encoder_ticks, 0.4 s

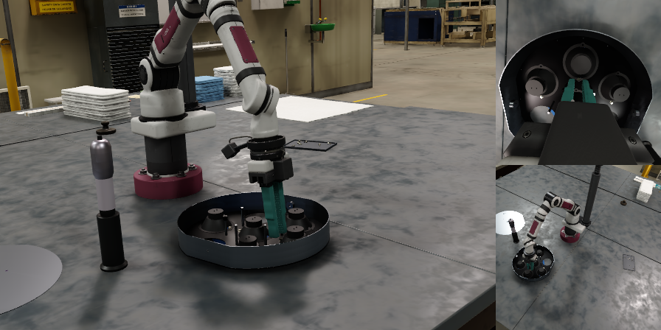R joints 8 45 97 -5 36 -33, 451 -58 32, 11 2 -99, 21 -98 1, 15. Camera 1169 -741 435, -73 63 -27, 66 75 -5
2144,2565,3157,1992,2454,1670,15

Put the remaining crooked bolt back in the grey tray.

2145,2567,3154,1994,2459,1669,13
